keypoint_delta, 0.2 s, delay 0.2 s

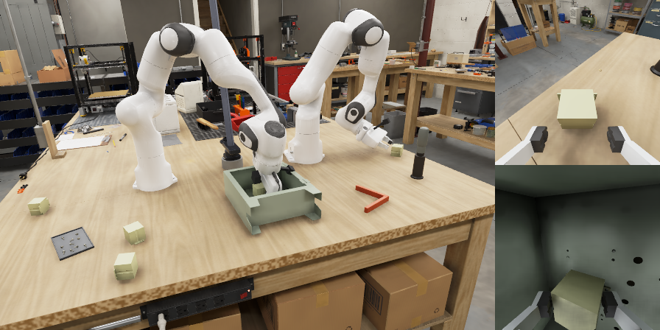R 36 536 1117, -13 91 40, 30 42 -86, 55. L 654 532 1516, 75 44 -50, -55 0 -84, 68. Camera 582, -2 37 93, 100 5 0

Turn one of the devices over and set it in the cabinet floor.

R500501500503504491497495509 L511506493500499500500499500
